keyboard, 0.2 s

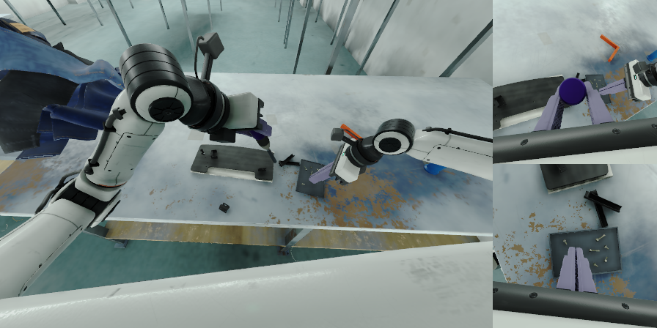R 237 492 295, -29 94 17, 54 1 84, 2. L 31 280 304, 49 71 50, 87 -36 -34, 37. Base. Head -6 54. Camera 528, 0 81 59, 100 0 0

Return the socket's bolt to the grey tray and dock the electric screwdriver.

R> f10 i1 x2 L> x37
